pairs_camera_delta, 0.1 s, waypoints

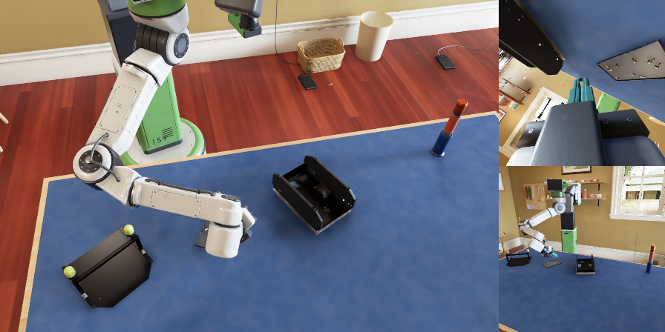R -15 141 1141, 20 -12 97, -76 61 23, 5. Base. Camera 1819, 0 -66 -75

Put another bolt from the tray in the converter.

position x=+13 y=-4 z=-4 rotation rx=-4.1 ry=+1.5 rz=-8.0 grip=-5 | base forward=+0 left=+0 turn_left=+0.0
